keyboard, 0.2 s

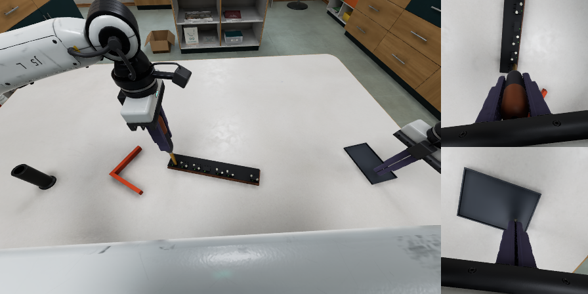R 514 483 236, -5 100 1, 40 3 -92, 2. L -148 362 265, 0 100 0, 5 0 -100, 32. Base. Camera 524, 0 83 56, 100 0 0

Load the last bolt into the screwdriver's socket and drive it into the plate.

R> a45 r3 w3 i2 q12 j3 x2 L> x10
